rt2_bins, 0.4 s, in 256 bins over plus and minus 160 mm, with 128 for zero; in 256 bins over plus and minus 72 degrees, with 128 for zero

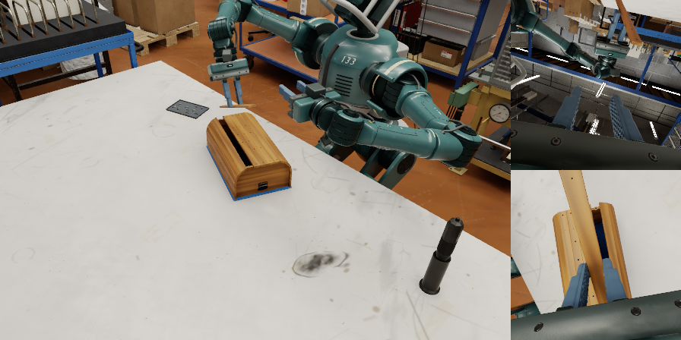R 482 4 1000, 1 46 -89, 100 -9 -3, 21. L 438 241 1141, 1 -100 -1, 100 1 0, 40. Base. Camera 944 1018 1586, -37 -71 -60, -89 46 1

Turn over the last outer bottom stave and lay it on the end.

0 133 131 83 91 129 126 208 128 128 128 128 128 128 161 128 128 128
